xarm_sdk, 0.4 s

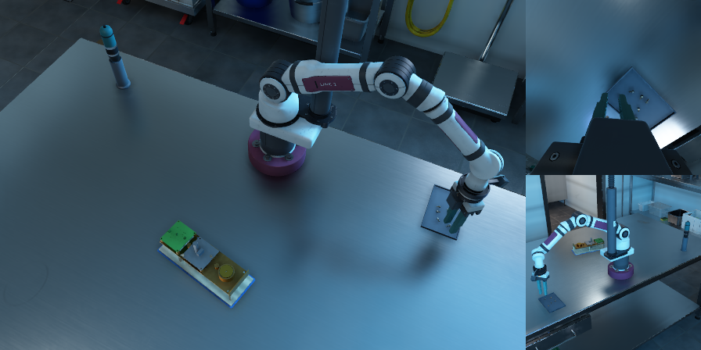R 44 514 43, 5 1 -100, -78 -63 -5, 20. Camera 804 348 1128, -52 -25 -82, -44 90 0
arm.set_servo_cartesian([43.7, 514.4, 42.9, -177.3, -1.2, -50.9])
arm.set_gripper_position(214)

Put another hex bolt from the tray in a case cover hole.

arm.set_servo_cartesian([22.1, 520.1, 38.9, -179.7, 0.2, -56.2])
